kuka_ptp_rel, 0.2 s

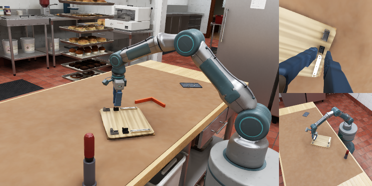R joints -5 43 73 -6 58 136, 717 42 62, 10 -8 -99, 78 -61 13, 25. Torso joints 6. Base. Camera -102 1007 609, 53 -77 -36, -81 -59 7

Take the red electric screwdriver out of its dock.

PTP_REL {A1 0.06, A2 -0.41, A3 0.32, A4 0.48, A5 -0.12, A6 -0.25}
GRIP(52.0)
